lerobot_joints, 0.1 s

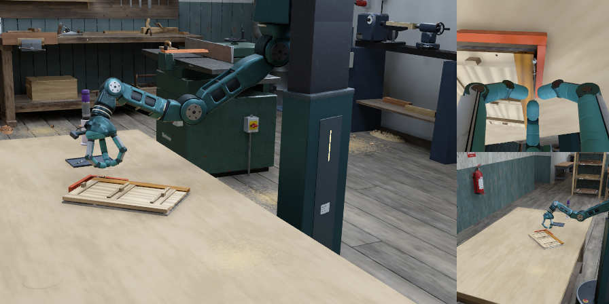R joints -64 50 63 29 -83 163, 248 545 54, -28 -4 -96, 3 -100 4, 16, tips 0 -17 136, 14 8 136, -14 8 136. Torso joints 527. Base. Camera -1281 1561 593, 68 -68 -26, -70 -71 3
{"j1.pos": -64.1, "j2.pos": 49.9, "j3.pos": 63.0, "j4.pos": 28.6, "j5.pos": -83.5, "j6.pos": 163.1, "grip.pos": 11, "thumb_x.pos": 0.0, "thumb_y.pos": -16.5, "thumb_z.pos": 136.3, "index_x.pos": 14.3, "index_y.pos": 8.3, "index_z.pos": 136.4, "middle_x.pos": -14.0, "middle_y.pos": 8.1, "middle_z.pos": 136.3, "t1.pos": 527.2, "forward.pos": 0.0, "left.pos": 0.0, "turn_left.pos": 0.0}

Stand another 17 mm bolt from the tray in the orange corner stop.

{"j1.pos": -64.5, "j2.pos": 49.7, "j3.pos": 66.2, "j4.pos": 28.3, "j5.pos": -86.2, "j6.pos": 165.0, "grip.pos": 12, "thumb_x.pos": 0.0, "thumb_y.pos": -16.5, "thumb_z.pos": 136.3, "index_x.pos": 14.7, "index_y.pos": 8.3, "index_z.pos": 136.4, "middle_x.pos": -14.9, "middle_y.pos": 8.4, "middle_z.pos": 136.9, "t1.pos": 527.1, "forward.pos": 0.0, "left.pos": 0.0, "turn_left.pos": 0.0}
